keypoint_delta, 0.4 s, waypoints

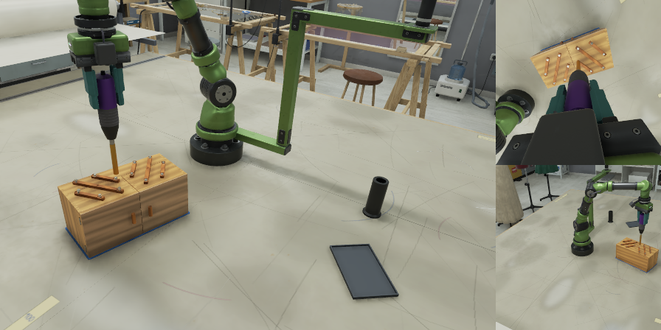R -257 276 691, 1 100 -1, -83 0 -56, 37. Camera 1348, 3 51 86, 100 -6 0

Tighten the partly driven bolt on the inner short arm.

R497506505491499495508499506
